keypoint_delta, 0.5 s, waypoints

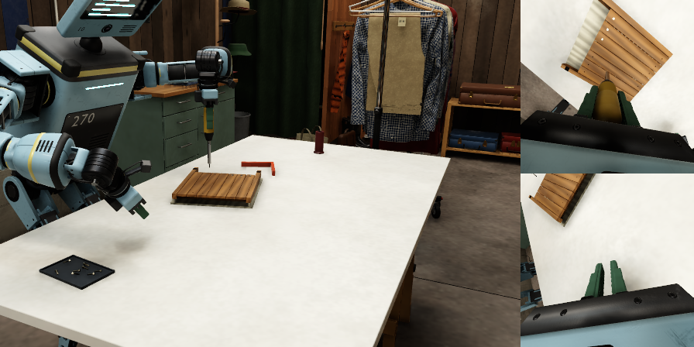R -306 485 1250, 28 75 60, 67 29 -68, 13. L -168 336 1686, 0 100 -1, 23 -1 -97, 34. Base. Camera 1328, 0 29 96, 100 -2 0

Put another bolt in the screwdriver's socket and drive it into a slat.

R469485430471553427453547413 L510514558498500509502500491 B500500500
